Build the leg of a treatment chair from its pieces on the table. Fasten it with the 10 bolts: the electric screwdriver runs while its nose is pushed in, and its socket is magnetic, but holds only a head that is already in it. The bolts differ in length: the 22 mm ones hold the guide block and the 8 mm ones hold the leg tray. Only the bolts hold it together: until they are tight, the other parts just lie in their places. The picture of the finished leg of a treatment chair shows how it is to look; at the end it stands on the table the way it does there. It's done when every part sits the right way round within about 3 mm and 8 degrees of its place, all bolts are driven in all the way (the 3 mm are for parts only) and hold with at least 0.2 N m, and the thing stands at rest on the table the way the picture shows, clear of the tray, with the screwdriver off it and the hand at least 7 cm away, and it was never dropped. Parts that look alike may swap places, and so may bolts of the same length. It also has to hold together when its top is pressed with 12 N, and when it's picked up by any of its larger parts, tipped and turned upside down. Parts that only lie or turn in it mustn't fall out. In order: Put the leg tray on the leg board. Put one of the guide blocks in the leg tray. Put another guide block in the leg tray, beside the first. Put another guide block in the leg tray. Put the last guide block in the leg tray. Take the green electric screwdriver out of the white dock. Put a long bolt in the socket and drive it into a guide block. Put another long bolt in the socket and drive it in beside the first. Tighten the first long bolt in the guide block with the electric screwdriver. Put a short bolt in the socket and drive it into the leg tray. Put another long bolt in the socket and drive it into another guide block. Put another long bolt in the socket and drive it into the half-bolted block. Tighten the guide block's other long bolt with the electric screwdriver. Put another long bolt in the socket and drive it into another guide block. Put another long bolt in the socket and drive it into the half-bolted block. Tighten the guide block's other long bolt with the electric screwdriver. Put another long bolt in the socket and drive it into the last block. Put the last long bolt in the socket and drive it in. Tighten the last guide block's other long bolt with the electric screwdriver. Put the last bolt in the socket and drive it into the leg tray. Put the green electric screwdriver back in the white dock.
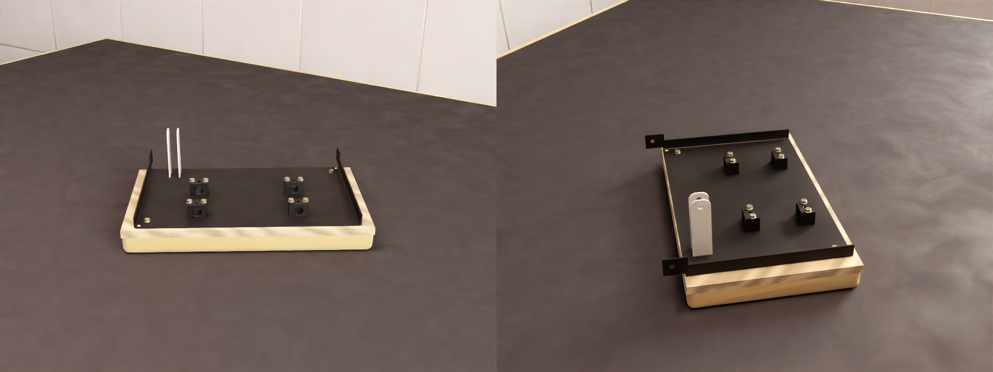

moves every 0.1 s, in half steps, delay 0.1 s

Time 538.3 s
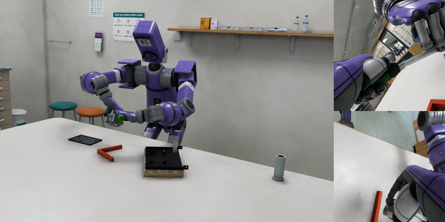C513 R438614639487591461595523523000t519541606i519553608m507545563r490543556e394572715 L440609609435574480576564488000t565405579i521470571m505472560r489475556e526596675

R506490487
R506492489
R507492491t499512492
R504494497
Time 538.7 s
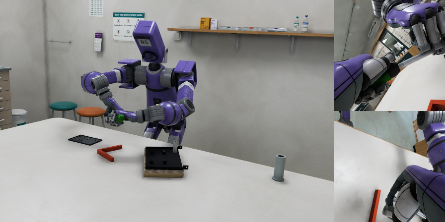C513 R439614637487591461595524522000t519541606i519553608m507545562r490543556e395572714 L439608609435574482576564488000t565404579i521469571m505472560r489475556e526596675

R501498506
R498500513
R497500517
R498500514
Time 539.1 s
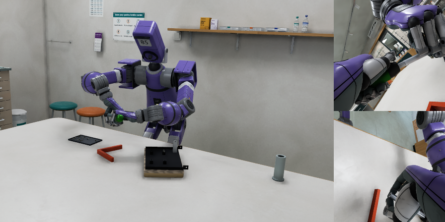C513 R438614638487591461595524522000t518541606i519553608m507545562r490543556e394572715 L439609610435574482576564488000t565404578i521469571m505472560r489475556e526596675

hold
hold
hold
hold
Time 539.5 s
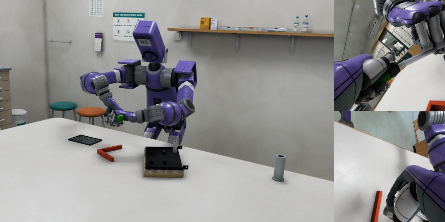C513 R438614640487591461595523522000t518541606i519553608m507545562r490543556e393573716 L440609609435574481576564488000t565404579i521469571m505472560r489475556e526596675

hold
Rt500512491
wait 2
R502496498
R503496493
R507494491
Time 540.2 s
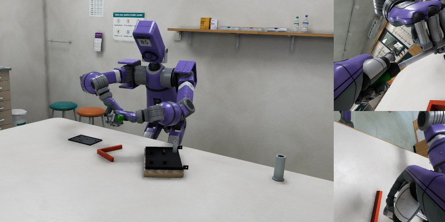C513 R438614639487591461595523522000t518541606i519553608m507545562r490543556e393573715 L440609609435574481576564488000t565404579i521469571m505472560r489475556e526596675

R506494489
R506492489
R506490489
R507492493
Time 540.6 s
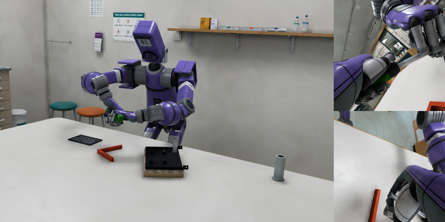C513 R439614637487591461595523522000t518541606i519553608m507545562r490543556e395572714 L439609610435574482576564488000t565404578i521469571m505472560r489475556e526596675

hold
hold
hold
R501498508
R498500514
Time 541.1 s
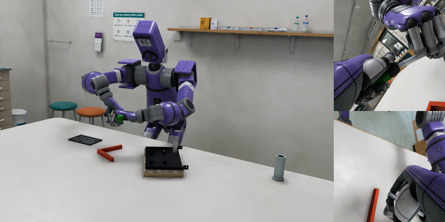C513 R439614637487591461595523522000t518541606i519553608m507545562r490543556e396572714 L440609610435574482576564488000t565404578i521469571m505472560r489475556e526596675

R497502517
R496502515500498500500
R498500511
hold
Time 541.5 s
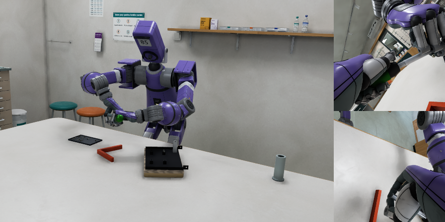C513 R438615639487591461594524523000t517541606i519553608m507545562r490543556e393573715 L439609610435574482576564488000t565404578i521469571m505472560r489475556e526596675

hold
R502496502
hold
hold
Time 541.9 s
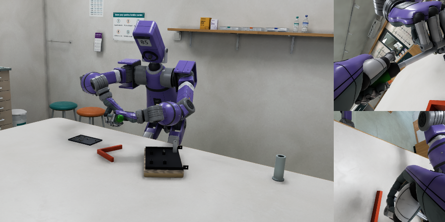C513 R438615640487591461594523523000t517541606i519553608m507545562r490543556e393573716 L440609609435574481576564487000t565404579i521469571m505472560r489475556e526596675

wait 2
Rt501511492i502491495
R501498506t500509493i501493496
R500498512t500507494i501495497
R499498516t500506496i501496498
R498498514t501505496i501497498
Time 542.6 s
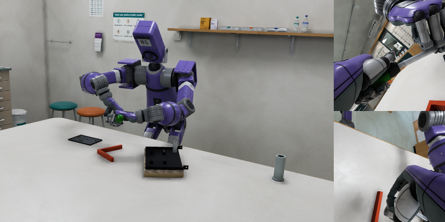C513 R438615641487591461594524523000t517541606i519553608m507545562r490543556e391573717 L439609610435574481576564488000t565404579i521469571m505472560r489475556e526596675

Rt501504497m500500501
Ri500498499m500500502r500499501
Rt500503498r500499502
Rm500499502r500499502
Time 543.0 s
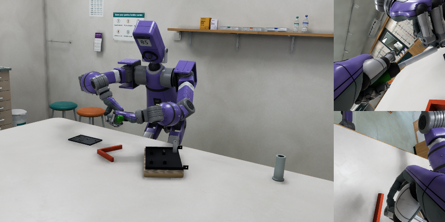C513 R438614643487591461594524523000t517541606i519553608m507545564r490543557e390573718 L439610609435574480576563488000t565404579i521469571m505472560r489475556e526597675

Rm500499502r500499502
Rt501502498m500500502
Rm500500502r500500502
hold
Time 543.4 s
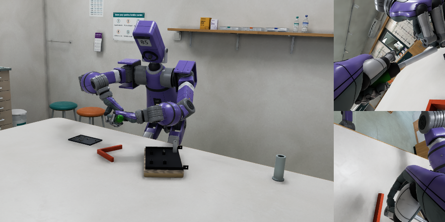C513 R438614643487591461594524523000t517540606i519553608m507544566r490542559e391573717 L439609609435574480576564488000t565404579i521469571m505472560r489475556e526597675

Ri500499499m500500502r500500501
hold
hold
Rt500502499
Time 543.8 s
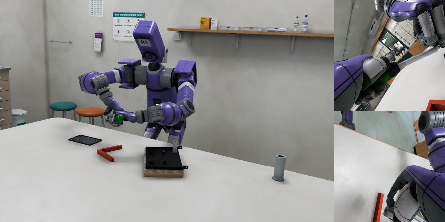C513 R438614643487591461594524523000t517541605i519554608m507544568r490542560e391573717 L439609609435574480576564488000t565404579i521469571m505472560r489475556e526597675

hold
hold
hold
hold
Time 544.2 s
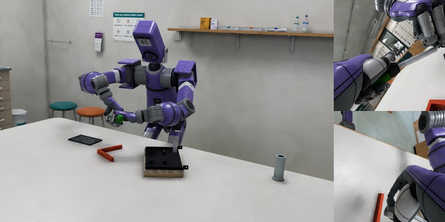C513 R438614643487591461594524523000t517541605i519554608m507544568r490542561e391573717 L439609609435574480576564488000t565404579i521469571m505472560r489475556e526597675

hold
hold
hold
Rr500500501
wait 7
Ri500498499
hold
hold
hold
Rt501502500
hold
hold
Rt500502499
